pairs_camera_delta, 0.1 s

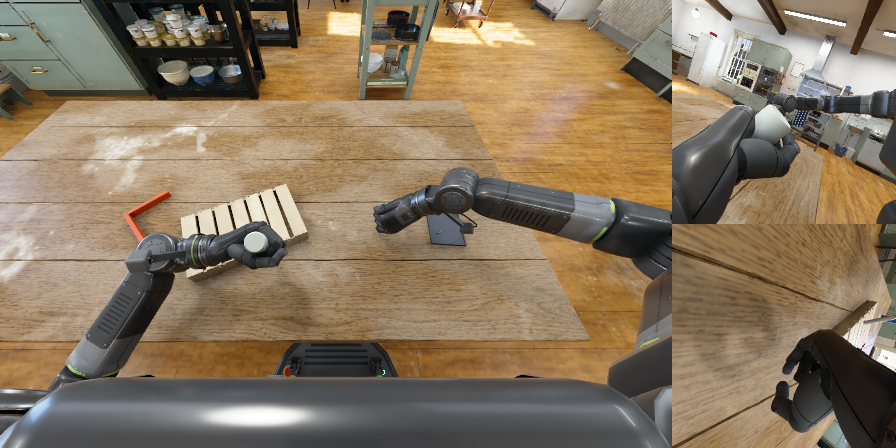R 141 -27 633, -16 -23 96, -71 70 5, 2, tips 17 34 106, 18 60 108, 7 43 74, -10 40 66, -21 39 59. L -87 71 400, 84 54 0, -54 84 -2, 0, tips 35 -63 103, 20 -37 69, 5 -35 69, -9 -31 64, -21 -30 62. Base. Head 0 53. Camera 1325, 0 -53 -85

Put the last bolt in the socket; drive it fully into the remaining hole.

R: position x=+17 y=+5 z=-1 rotation rx=-3.5 ry=+1.8 rz=-9.4 grip=+1 thumb thumb_x=+0 thumb_y=+0 thumb_z=+0 index index_x=+0 index_y=+0 index_z=+0 middle middle_x=+0 middle_y=+0 middle_z=-1 ring ring_x=+0 ring_y=+0 ring_z=+0 little little_x=+0 little_y=+0 little_z=+0 | L: position x=+0 y=+0 z=+0 rotation rx=+0.4 ry=-0.3 rz=+0.2 thumb thumb_x=-1 thumb_y=-2 thumb_z=-1 index index_x=+0 index_y=-9 index_z=-13 middle middle_x=+0 middle_y=-12 middle_z=-9 ring ring_x=-1 ring_y=-12 ring_z=-11 little little_x=-1 little_y=-11 little_z=-15 | base forward=+0 left=+0 turn_left=+0.0
